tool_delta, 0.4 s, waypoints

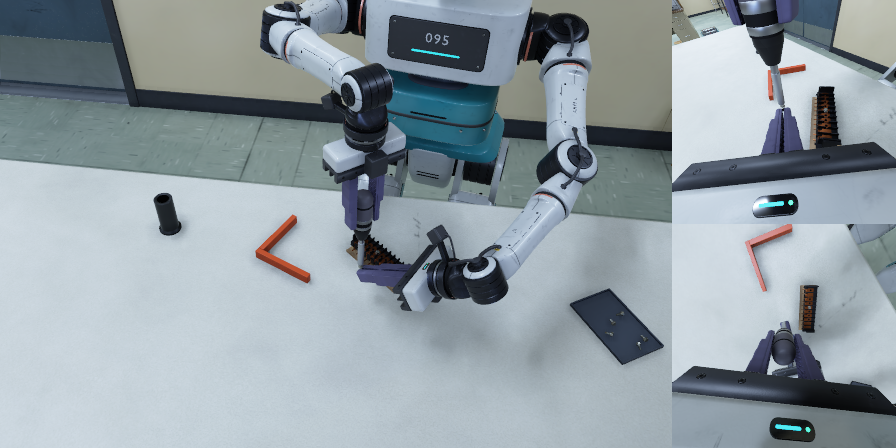R 46 750 778, 0 100 0, 86 0 51, 35. L 59 893 769, -70 51 50, 58 0 82, 3. Base. Camera 961, 0 70 71, 100 0 0

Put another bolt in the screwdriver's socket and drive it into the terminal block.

R500500507500500495490 L501500499500500500497
